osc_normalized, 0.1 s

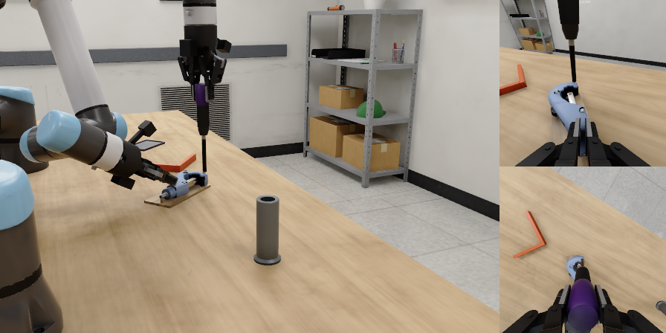R 491 50 1001, 0 0 -100, 50 -87 0, 34. L 380 -10 818, 80 29 -53, 34 -94 0, 6. Camera 148 -1066 1163, 37 89 -29, 92 -38 0

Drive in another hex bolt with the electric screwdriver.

[0.001, 0.001, -0.002, 0.000, 0.000, 0.000, 0.99, 0.000, 0.000, 0.000, 0.000, 0.000, 0.000, 0.81]
